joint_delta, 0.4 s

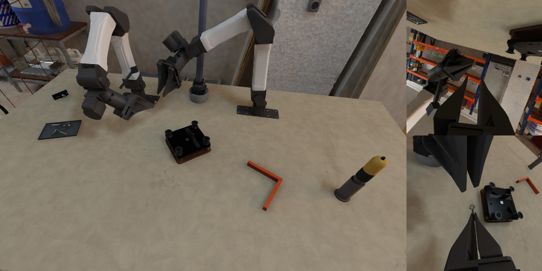R joints 3 5 121 69 40 32, 252 -145 125, -20 76 -62, 65 58 50, 3. L joints 88 7 114 8 150 40, 205 -113 153, 88 -37 -31, 36 93 -9, 25. Camera 841 160 618, -68 -11 -73, -17 99 1

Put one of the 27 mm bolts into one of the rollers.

R500500501500500500497 L493505502489500498500
